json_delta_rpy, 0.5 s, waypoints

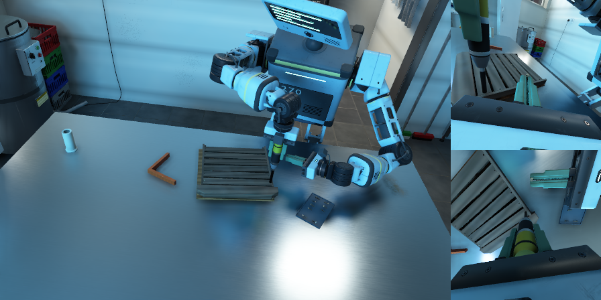R 537 -4 181, 0 0 -100, 0 100 0, 32. L 452 38 114, -20 -97 -15, -98 20 0, 2. Base. Camera 1493 109 937, -74 -24 -63, -36 93 7

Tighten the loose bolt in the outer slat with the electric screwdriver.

{"right": {"position": {"x": 0.3, "y": 0.0, "z": -4.6}, "rotation": {"roll": 0.2, "pitch": 0.2, "yaw": 0.0}, "grip": 0.13}, "left": {"position": {"x": 0.5, "y": 0.0, "z": -0.1}, "grip": 0.03}, "base": {"forward": 0.1, "left": -0.2, "turn_left": 0.0}}
